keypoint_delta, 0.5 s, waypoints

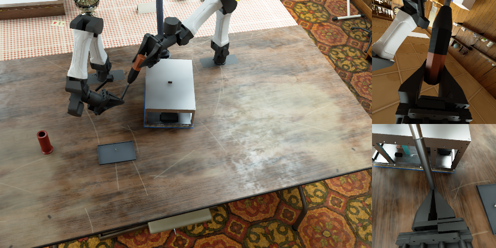R -166 1228 1091, 80 59 9, 24 -18 -95, 2. L -99 1042 1137, -64 -11 -76, 75 13 -65, 34. Camera 2071, 7 78 63, 100 -9 0

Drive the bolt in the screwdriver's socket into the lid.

R501499501496501516504496487 L500498500492502507508506493
